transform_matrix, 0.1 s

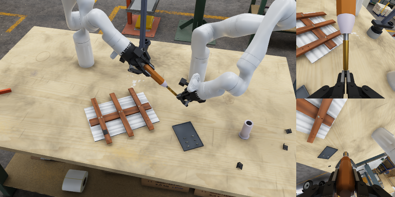R 335 109 248, -2 71 -70, -92 26 29, 30. L 338 270 115, -37 -62 -70, -93 24 28, 3. Camera 1254 307 1014, -69 -15 -71, -21 98 0
right matrix: -0.388 -0.922 -0.018 0.335 -0.654 0.261 0.710 0.109 -0.650 0.287 -0.704 0.248; gripper: 0.030
left matrix: 0.008 -0.931 -0.366 0.338 -0.751 0.236 -0.616 0.270 0.660 0.280 -0.697 0.115; gripper: 0.003

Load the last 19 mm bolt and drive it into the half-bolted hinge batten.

right matrix: -0.387 -0.922 -0.022 0.334 -0.653 0.257 0.713 0.114 -0.651 0.291 -0.701 0.244; gripper: 0.000
left matrix: 0.008 -0.930 -0.367 0.338 -0.747 0.238 -0.621 0.268 0.665 0.279 -0.693 0.117
